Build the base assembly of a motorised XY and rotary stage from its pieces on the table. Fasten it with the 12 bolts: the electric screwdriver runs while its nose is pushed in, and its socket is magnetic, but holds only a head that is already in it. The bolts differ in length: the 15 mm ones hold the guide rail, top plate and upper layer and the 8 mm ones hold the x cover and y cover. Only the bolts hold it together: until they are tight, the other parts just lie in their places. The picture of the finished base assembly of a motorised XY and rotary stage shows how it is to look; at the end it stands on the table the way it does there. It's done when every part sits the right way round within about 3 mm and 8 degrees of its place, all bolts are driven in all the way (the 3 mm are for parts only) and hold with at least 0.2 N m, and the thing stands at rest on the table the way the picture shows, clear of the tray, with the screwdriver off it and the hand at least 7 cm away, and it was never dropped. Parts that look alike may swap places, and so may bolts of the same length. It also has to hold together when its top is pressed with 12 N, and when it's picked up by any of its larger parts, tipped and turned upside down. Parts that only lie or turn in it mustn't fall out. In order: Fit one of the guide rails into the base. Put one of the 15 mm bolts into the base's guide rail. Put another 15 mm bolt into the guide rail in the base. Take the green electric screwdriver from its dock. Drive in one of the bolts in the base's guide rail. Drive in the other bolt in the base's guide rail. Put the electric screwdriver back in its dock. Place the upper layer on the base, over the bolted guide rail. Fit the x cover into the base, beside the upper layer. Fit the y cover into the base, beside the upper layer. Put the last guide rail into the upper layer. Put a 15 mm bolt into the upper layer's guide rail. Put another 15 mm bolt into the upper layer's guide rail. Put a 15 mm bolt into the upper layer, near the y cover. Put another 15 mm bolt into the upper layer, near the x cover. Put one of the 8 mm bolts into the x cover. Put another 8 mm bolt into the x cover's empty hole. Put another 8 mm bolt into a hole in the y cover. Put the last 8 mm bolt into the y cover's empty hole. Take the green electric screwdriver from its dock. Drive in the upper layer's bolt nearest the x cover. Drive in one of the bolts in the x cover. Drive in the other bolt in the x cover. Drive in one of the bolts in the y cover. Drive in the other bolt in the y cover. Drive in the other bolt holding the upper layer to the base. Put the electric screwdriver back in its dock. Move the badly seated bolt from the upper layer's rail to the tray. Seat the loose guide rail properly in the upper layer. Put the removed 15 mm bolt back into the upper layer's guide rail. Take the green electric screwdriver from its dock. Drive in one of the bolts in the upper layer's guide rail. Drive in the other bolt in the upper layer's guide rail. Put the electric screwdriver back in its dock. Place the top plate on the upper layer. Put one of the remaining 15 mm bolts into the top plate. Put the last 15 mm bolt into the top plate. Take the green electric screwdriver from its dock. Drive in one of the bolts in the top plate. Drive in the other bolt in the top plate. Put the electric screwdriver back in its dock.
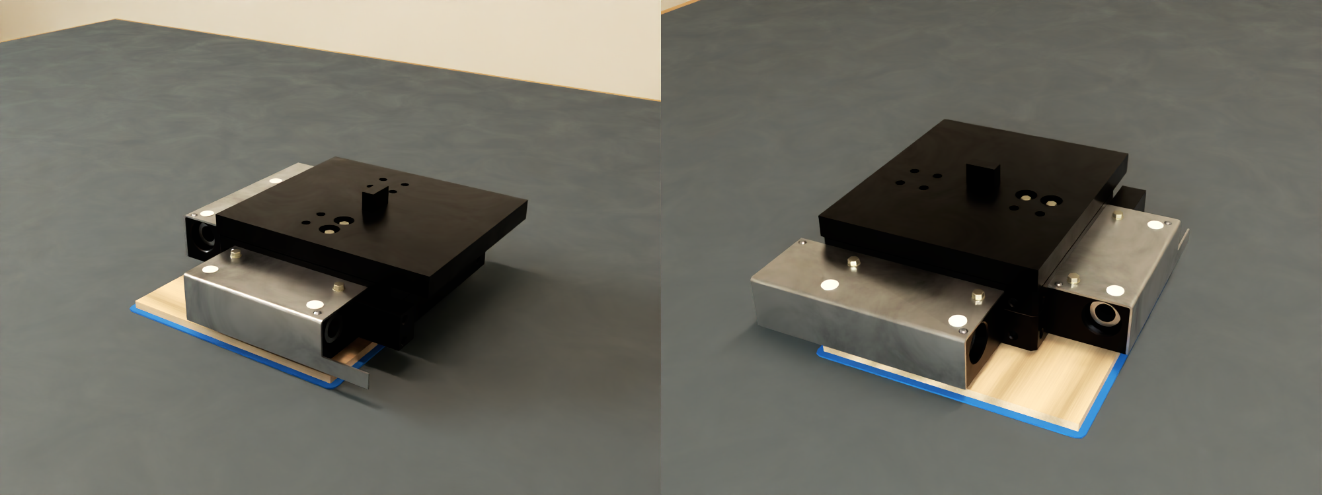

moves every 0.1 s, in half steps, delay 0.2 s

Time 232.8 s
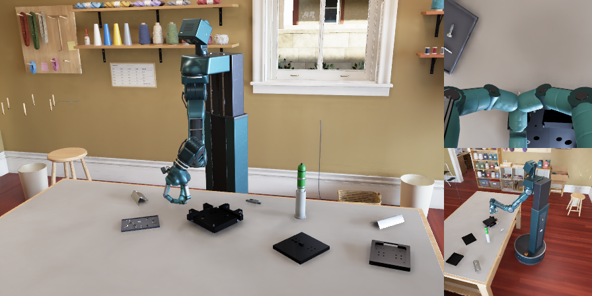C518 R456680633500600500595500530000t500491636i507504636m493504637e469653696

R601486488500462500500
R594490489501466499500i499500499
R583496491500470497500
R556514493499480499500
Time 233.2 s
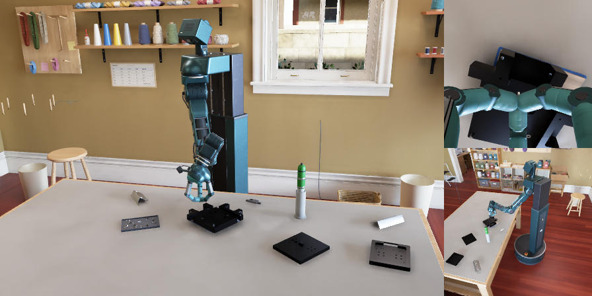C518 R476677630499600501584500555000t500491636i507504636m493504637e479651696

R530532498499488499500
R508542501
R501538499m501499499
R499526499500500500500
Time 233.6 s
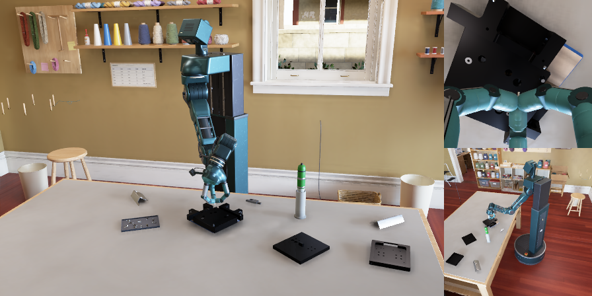C518 R489679629499600501574500567000t500492636i507504636m493504637e484650697

hold
hold
hold
hold
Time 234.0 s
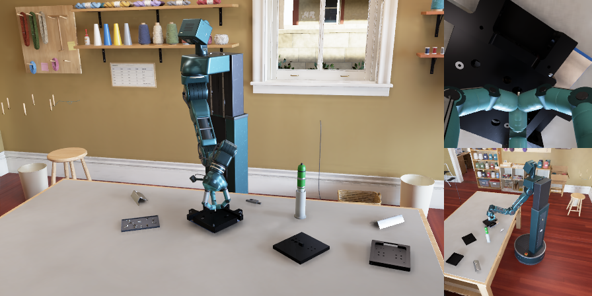C518 R489685629500600501574500568000t500492636i507504636m493504637e484652698

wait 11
R500504500
R501510499
R501516499
R501516499
R500512500
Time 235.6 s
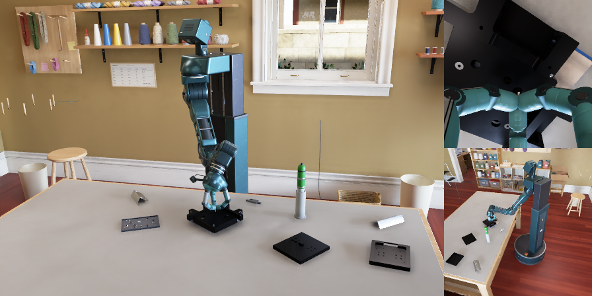C518 R489686628500600501574500568000t500492636i507504636m493504637e484652698

hold
hold
hold
hold
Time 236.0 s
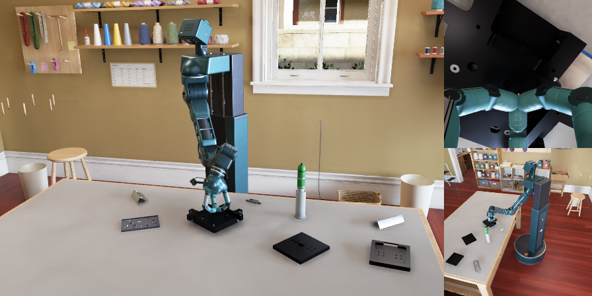C518 R489688628500600501574500568000t500492636i507504636m493504637e484653699

hold
R500502500
R500504500
R500504500
hold
Ri499500500
Ri499500500
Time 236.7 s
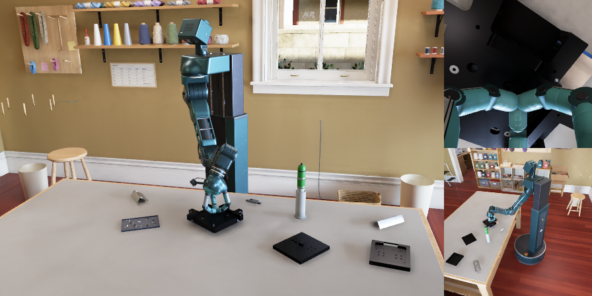C518 R489689628500600501574500568000t500492636i507504636m493504637e484653699

Ri499500500
R500502500m502499498
R500504500
hold
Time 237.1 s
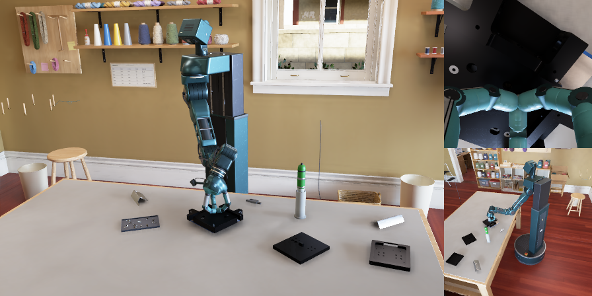C518 R489689628500600501574500568000t500492636i507504636m493504637e484653699

R500502500
hold
hold
hold
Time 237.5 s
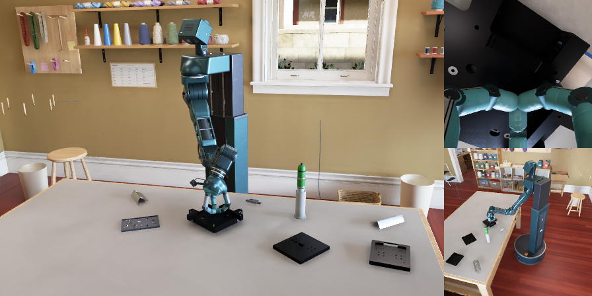C518 R489689628500600501574500568000t500492636i507504636m493504637e484653699

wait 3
R499500501
hold
hold
Rt500501499m501499499
Rt500501500m501500500
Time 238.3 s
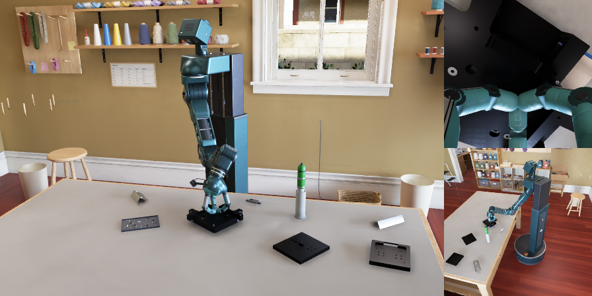C518 R489689628500600501574500568000t500492636i507504636m493504637e483653699

Rt500499500i501500500m499500500
Rt500498500i502501500m498501500
Rt500497500i503502500m497501500
hold
Rt500499500
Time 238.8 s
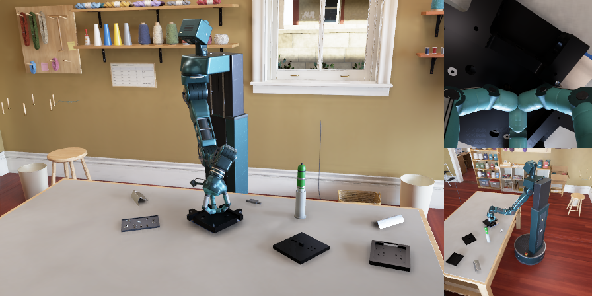C518 R489689628500600501574500568001t500491637i507504636m492504637e483653699

hold
hold
hold
hold
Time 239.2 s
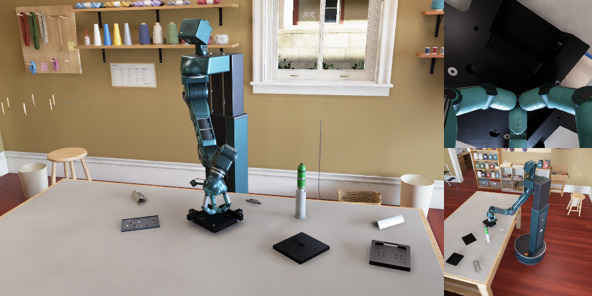C518 R489689628500600501574500568005t500489637i509505636m491505637e483653699

hold
hold
hold
R499500501
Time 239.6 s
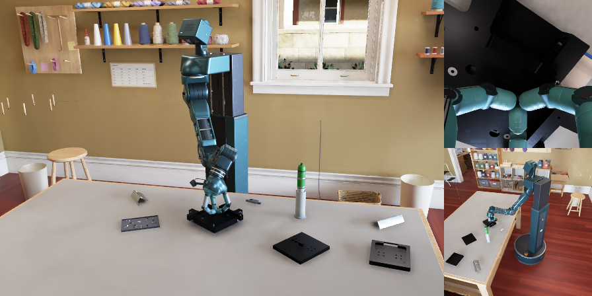C518 R489689628500600501574500568005t500489637i509505636m491505637e483653699

hold
Rt500498500i503502501m498501500
R500500500
Ri504502501m498501500
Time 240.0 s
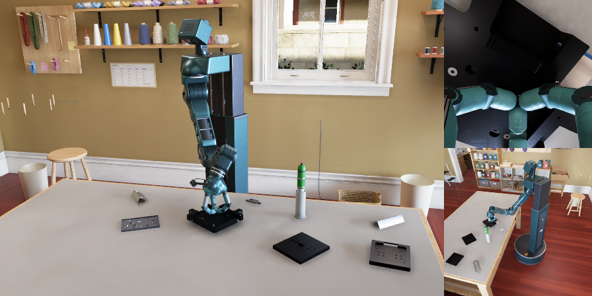C518 R489689628500600501574500568005t500489637i509505636m490505637e483653699

Ri504502501
Rt500499500i504503501m499501500
R499496501
R500492503t500498500i506504502m498501500
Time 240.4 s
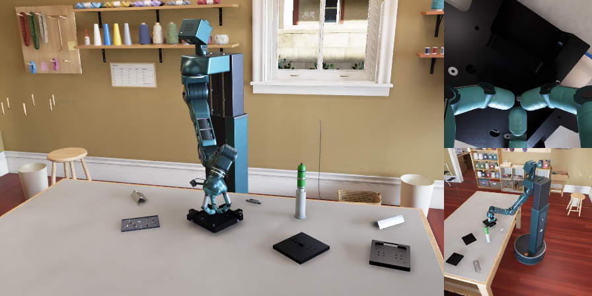C518 R489689628500600501574500568009t500487637i511506636m489507637e483653699

R500488503
R500488500t500496500i507504501m496502500
R499486499i502501500
R499488499i499500499
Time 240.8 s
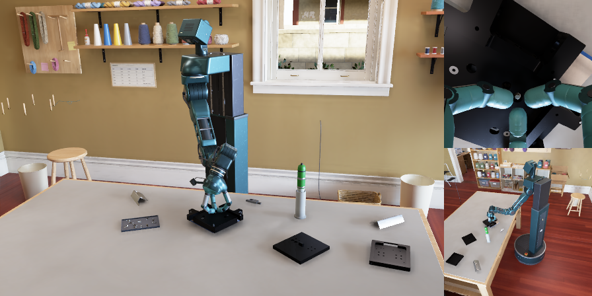C518 R489688629500600501574500568015t500485637i515509637m487507637e484653699

hold
hold
hold
hold
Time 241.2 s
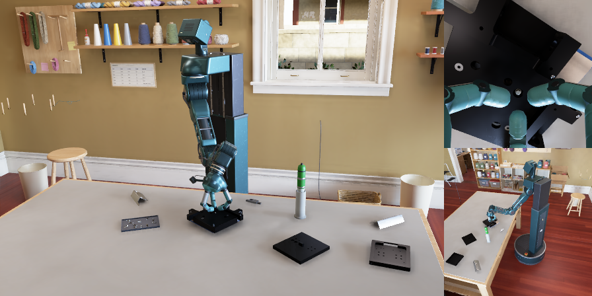C518 R489686628500600501574500568021t500482637i517510637m484509637e484652699

hold
hold
hold
hold
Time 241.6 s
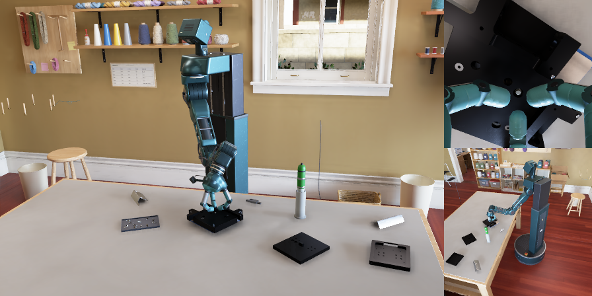C518 R489686628500600501574500568020t500482637i517510637m484509637e484652699

hold
hold
hold
hold
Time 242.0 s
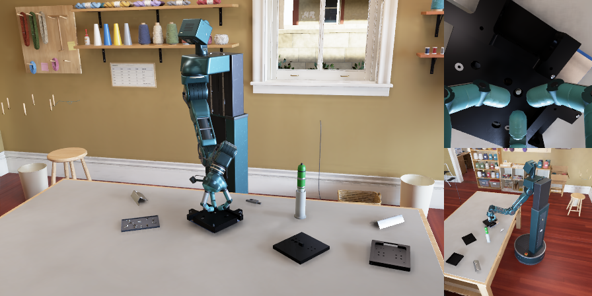C518 R489686628500600501574500568020t500482637i517510637m484509637e484652698

hold
hold
hold
hold
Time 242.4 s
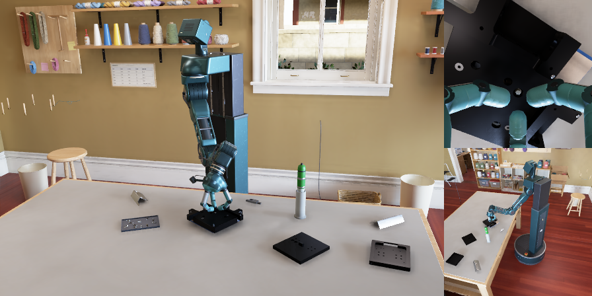C518 R489686628500600501574500568020t500482637i517510637m484509637e484652698

hold
hold
hold
hold
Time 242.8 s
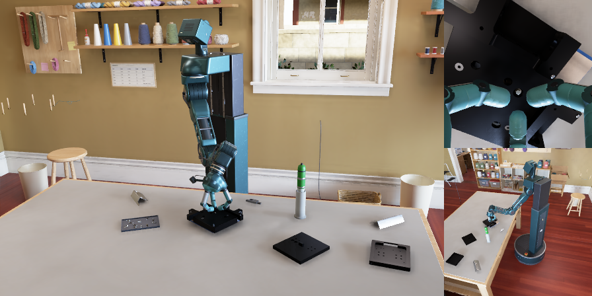C518 R489686628500600501574500568020t500482637i517510637m484509637e484652699

hold
hold
hold
hold
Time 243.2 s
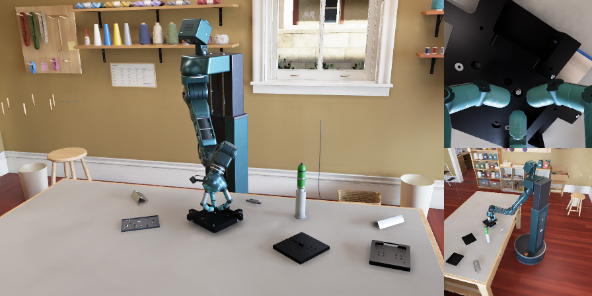C518 R489686628500600501574500568020t500482637i517510637m484509637e484652699

hold
hold
hold
hold
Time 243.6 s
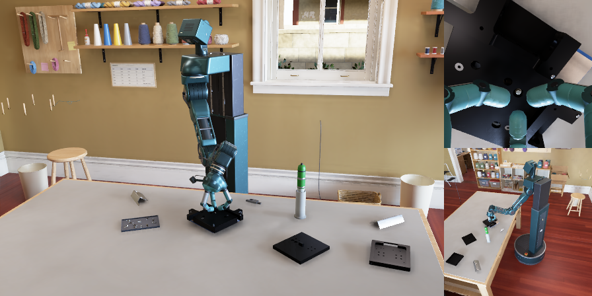C518 R489686628500600501574500568020t500482637i517510637m484509637e484652699

hold
hold
hold
hold
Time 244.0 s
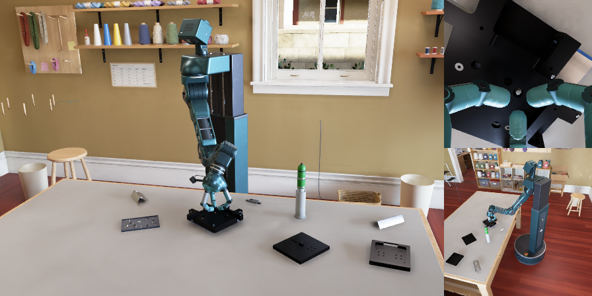C518 R489686628500600501574500568020t500482637i517510637m484509637e484652699

hold
hold
hold
hold
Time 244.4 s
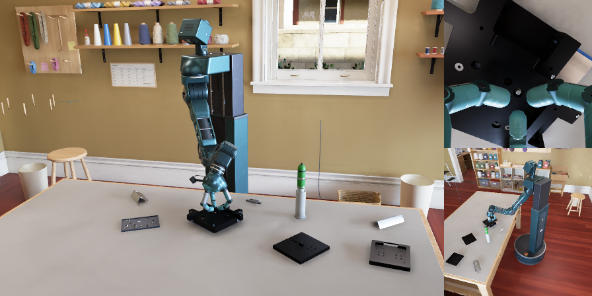C518 R489686628500600501574500568020t500482637i517510637m484509637e484652699

hold
hold
hold
hold
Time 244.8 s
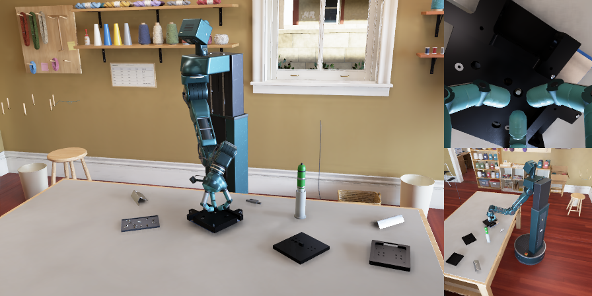C518 R489686628500600501574500568020t500482637i517510637m484509637e484652699

hold
hold
hold
hold
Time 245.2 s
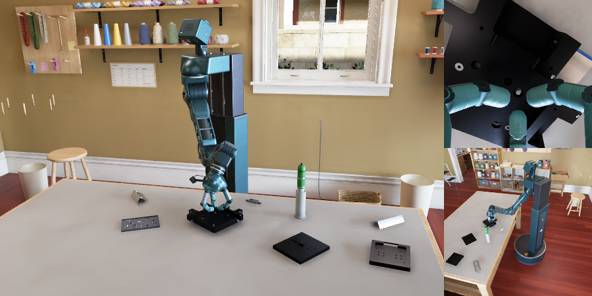C518 R489686628500600501574500568020t500482637i517510637m484509637e484652699

hold
hold
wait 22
R499496501
R490486501500504500500
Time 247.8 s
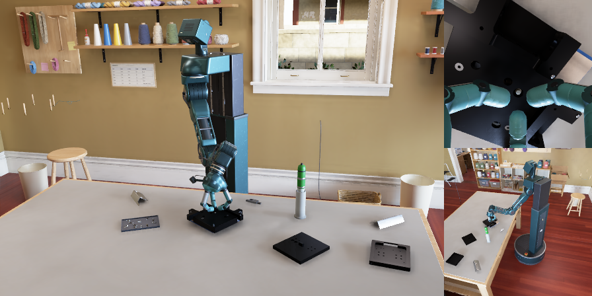C518 R489686628500600501574500568020t500482637i517510637m484509637e484652699

R477476499499510501500
R456478496498522504500
R436486498498530504500
R425490497500534506500
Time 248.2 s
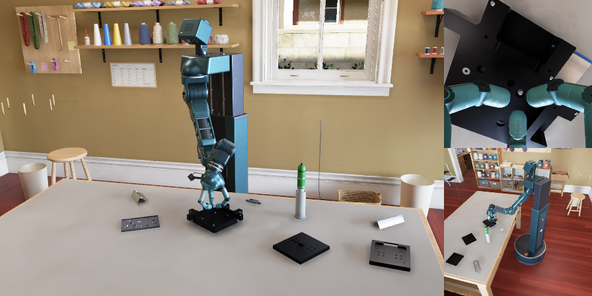C518 R486683628499600500577501564020t500482637i516510637m484509637e483652698

R422490497498536507500
R424490495498538507500
R424490495498538507500
R421488495498536507500
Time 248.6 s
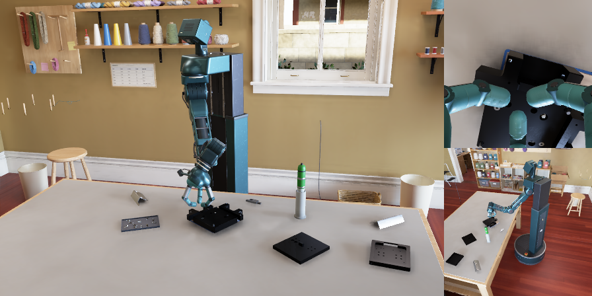C518 R471680628495600500590504543020t500482637i516510637m484509637e478650695

R422490497500536506500
R422488497498536507500
R424490495498536507500
R424490495498536507500
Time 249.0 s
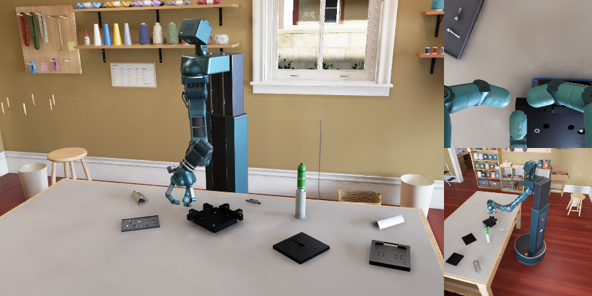C518 R455678627491600500598508518020t500482637i516510637m484509637e473647691

R424490495497538505500
R424488495497538505500
R424488495498536507500
R421488495498536507500
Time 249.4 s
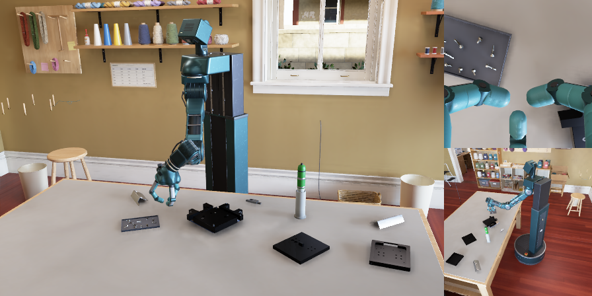C518 R439676626487599501599513492020t500482637i516510637m484509637e466642687

R422490497500536506500
R428490497500534506500
R438490496497530505500
R452492497498524504500
